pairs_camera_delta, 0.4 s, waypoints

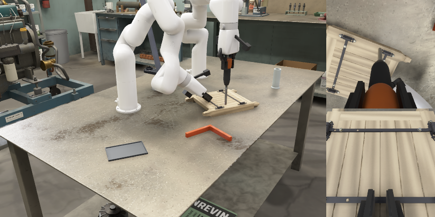R 214 -59 1485, 73 48 49, 35 36 -86, 14. L 287 -201 1334, 5 93 36, -74 27 -61, 37. Camera 596, -3 -92 -39

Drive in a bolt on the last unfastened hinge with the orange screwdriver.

R: position x=-1 y=+4 z=+2 rotation rx=-0.2 ry=-0.3 rz=+0.6 grip=+1 | L: position x=-3 y=+0 z=+2 rotation rx=-0.1 ry=+0.0 rz=+0.0 grip=-37
